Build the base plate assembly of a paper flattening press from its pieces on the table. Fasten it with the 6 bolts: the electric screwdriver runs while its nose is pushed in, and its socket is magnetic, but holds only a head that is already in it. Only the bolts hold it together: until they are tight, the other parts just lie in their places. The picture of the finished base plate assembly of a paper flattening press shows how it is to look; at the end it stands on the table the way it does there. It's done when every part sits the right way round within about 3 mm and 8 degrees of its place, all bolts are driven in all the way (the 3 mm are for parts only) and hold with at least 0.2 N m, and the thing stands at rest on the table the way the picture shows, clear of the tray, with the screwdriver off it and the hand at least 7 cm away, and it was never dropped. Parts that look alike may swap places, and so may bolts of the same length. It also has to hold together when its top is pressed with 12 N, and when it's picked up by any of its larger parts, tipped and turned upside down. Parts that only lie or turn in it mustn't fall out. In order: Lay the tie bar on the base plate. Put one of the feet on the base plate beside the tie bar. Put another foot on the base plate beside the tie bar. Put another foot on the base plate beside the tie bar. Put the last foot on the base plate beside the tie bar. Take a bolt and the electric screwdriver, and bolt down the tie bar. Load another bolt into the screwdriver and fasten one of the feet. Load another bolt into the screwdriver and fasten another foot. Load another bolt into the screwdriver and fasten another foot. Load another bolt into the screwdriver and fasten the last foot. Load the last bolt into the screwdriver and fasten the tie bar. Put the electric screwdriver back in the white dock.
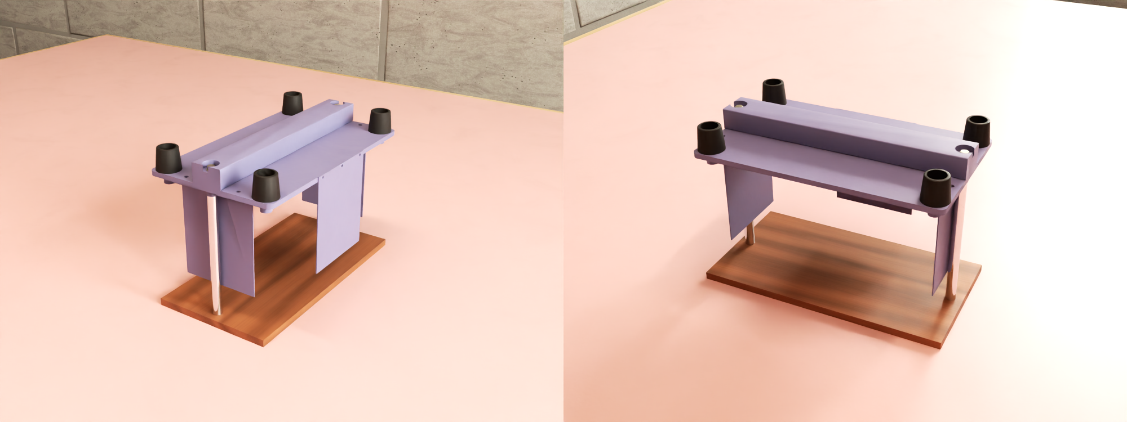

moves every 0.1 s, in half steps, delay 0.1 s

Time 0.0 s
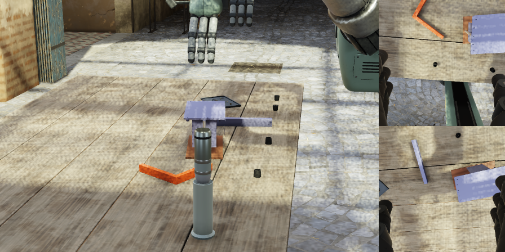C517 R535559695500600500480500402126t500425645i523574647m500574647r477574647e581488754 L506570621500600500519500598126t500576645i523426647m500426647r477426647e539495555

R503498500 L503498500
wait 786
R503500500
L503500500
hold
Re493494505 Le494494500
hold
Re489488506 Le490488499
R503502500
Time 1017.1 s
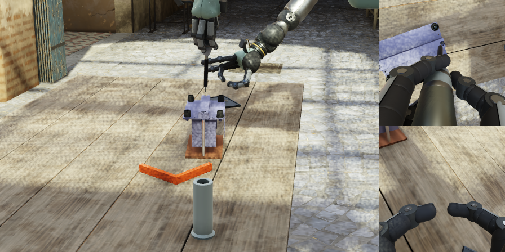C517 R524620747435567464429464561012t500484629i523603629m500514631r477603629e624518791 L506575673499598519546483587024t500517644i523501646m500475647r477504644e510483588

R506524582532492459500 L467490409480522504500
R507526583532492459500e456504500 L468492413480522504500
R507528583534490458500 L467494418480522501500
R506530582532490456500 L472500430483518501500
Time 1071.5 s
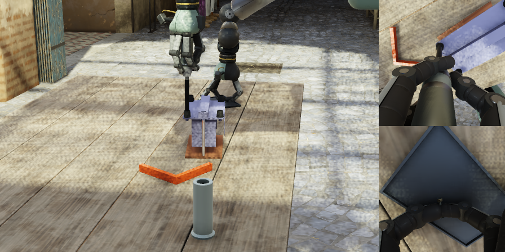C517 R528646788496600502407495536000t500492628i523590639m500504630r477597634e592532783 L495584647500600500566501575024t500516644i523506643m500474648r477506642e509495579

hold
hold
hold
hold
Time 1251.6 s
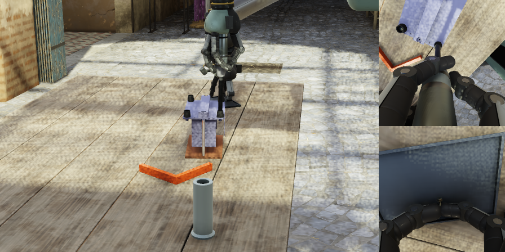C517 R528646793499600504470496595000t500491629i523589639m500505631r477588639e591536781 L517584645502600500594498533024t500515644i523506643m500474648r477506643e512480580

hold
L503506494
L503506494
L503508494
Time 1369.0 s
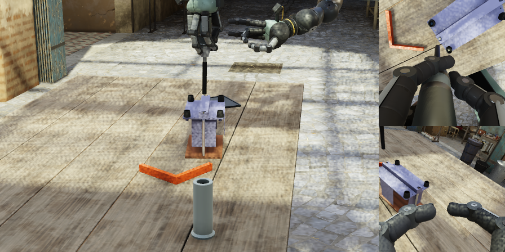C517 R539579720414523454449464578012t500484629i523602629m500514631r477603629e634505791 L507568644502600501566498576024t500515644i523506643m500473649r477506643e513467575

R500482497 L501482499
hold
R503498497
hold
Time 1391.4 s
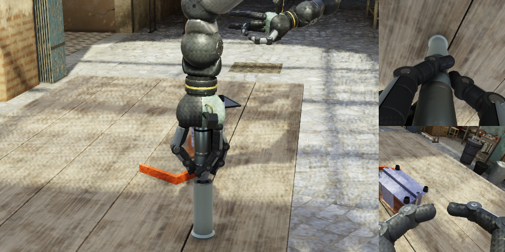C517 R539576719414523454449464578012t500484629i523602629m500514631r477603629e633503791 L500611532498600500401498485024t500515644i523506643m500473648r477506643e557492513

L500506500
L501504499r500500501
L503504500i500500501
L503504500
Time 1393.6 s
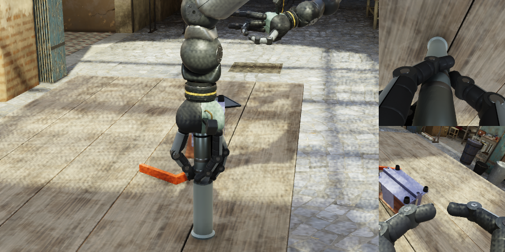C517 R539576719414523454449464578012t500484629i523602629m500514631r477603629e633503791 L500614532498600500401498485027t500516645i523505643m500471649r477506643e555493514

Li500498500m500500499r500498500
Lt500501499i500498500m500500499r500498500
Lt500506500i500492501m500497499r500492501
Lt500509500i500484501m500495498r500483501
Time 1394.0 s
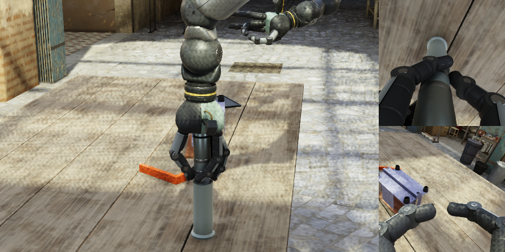C517 R539576719414523454449464578012t500484629i523602629m500514631r477603629e633503791 L499614532498600500401498485031t500518644i523503643m500469648r477503643e555493514

Lt500512501i500474502m500492498r500475502
Lt500512500i500467501m500491498r500468501
L503498503t500513500i500462500m500488499r500464500
Lt500513500i500472499r500479501
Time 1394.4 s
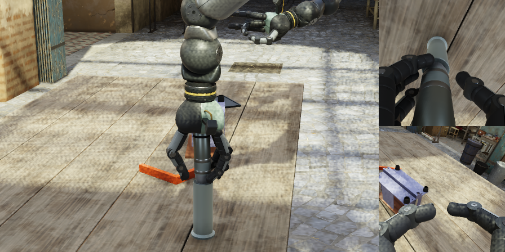C517 R539576719414523454449464578012t500484629i523602629m500514631r477603629e633503791 L499614532498600500401498485054t500531645i523470645m500459646r477470645e555493514

Li500491501m500494500r500493501
Lt500505500i500502502m500499501
Lt500501500i500506502m500501501r500503501
Lt500499500
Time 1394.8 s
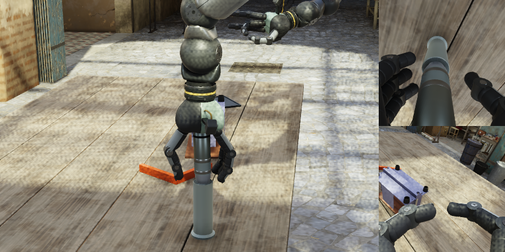C517 R539576720414523454449464578012t500484629i523602629m500514631r477603629e634503791 L499614532498600500401498485067t500539645i523462646m500454647r477463646e555493514

Lm500502500
Lm500503500
Li500501500m500503500
Lm500503500
Lm500503500
Lm500503500
Lm500504500
hold
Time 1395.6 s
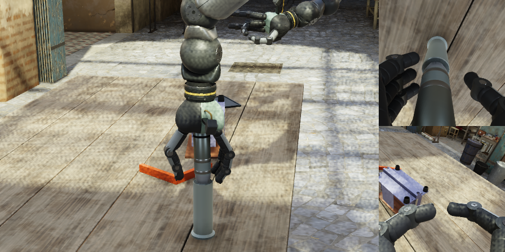C517 R539576719414523454449464578012t500484629i523602629m500514631r477603629e633503791 L499614532498600500401498485059t500538645i523464646m500462647r477464647e555493514

Lm500503500
hold
Lm500502500
L503498500
L504496496
L504494490
L506490479
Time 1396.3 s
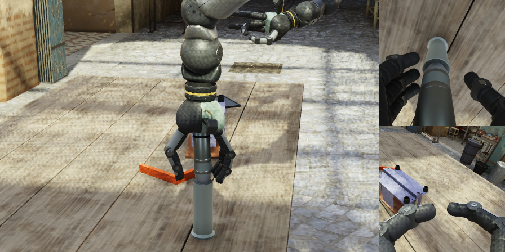C517 R539576720414523454449464578012t500484629i523602629m500514631r477603629e633503791 L500613531498600500401498485057t500538645i523464646m500464647r477464647e556493513

L509484467
L513480460
L513480457
L511476456
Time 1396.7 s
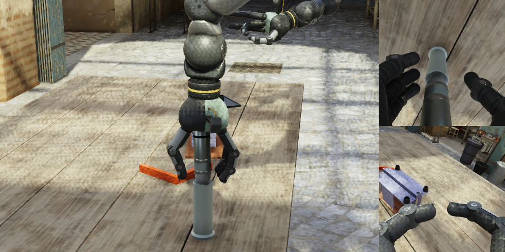C517 R539576719414523454449464578012t500484629i523602629m500514631r477603629e633503791 L502610523498600500401498485057t500538645i523464646m500464647r477464647e561492511

L510472454
L508466456
L506464459
L502470469
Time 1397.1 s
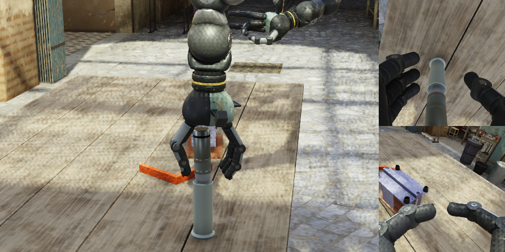C517 R539576719414523454449464578012t500484629i523602629m500514631r477603629e633503791 L503603513498600500401498484057t500538645i523464646m500464647r477464647e567491509

L502484483
L503492491
hold
L501498501
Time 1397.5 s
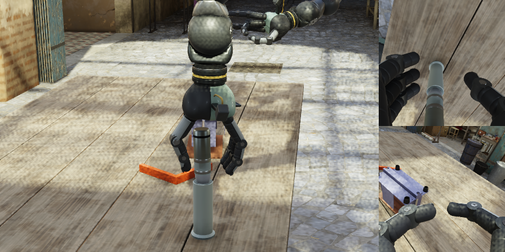C517 R539576719414523454449464578012t500484629i523602629m500514631r477603629e633503791 L503601510498600500401498485057t500538645i523464646m500464647r477464647e568490508

hold
hold
hold
hold
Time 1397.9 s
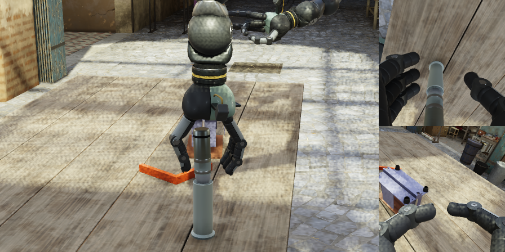C517 R539576719414523454449464578012t500484629i523602629m500514631r477603629e633503791 L503601511498600500401498485057t500538645i523464646m500464647r477464647e568490508

hold
hold
hold
hold
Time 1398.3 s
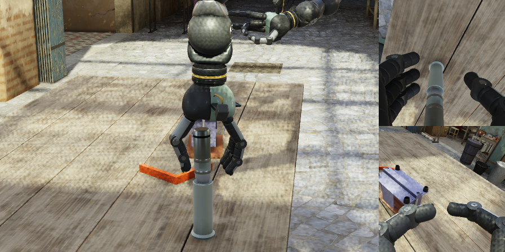C517 R539576719414523454449464578012t500484629i523602629m500514631r477603629e633503791 L503601511498600500401498485057t500538645i523464646m500464647r477464647e568490508

done
